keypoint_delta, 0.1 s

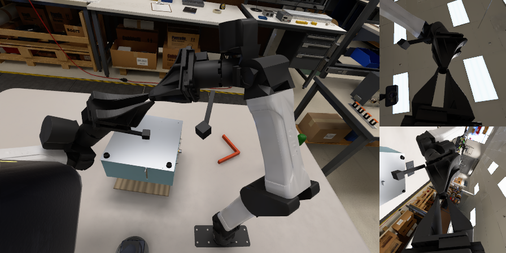R -43 258 343, -93 31 18, -36 -83 -44, 18. L -61 271 341, 67 -74 3, -36 -30 88, 18. Camera 1497, 9 71 70, 99 -12 0

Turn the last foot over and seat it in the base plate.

R500500500498496498502504502 L500500500495495512505504488
